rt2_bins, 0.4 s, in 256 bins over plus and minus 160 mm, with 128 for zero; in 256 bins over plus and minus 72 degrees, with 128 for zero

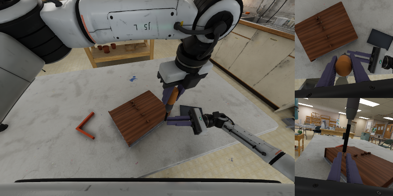R 382 -111 111, 0 100 -3, 100 0 1, 13. L 389 -87 285, 15 6 -99, 35 -94 0, 37. Base. Head 0 50. Camera 147 0 576, 64 0 -77, 0 -100 0

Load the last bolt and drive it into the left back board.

0 131 85 152 95 113 134 180 128 131 130 128 128 128 202 128 128 128 128 128
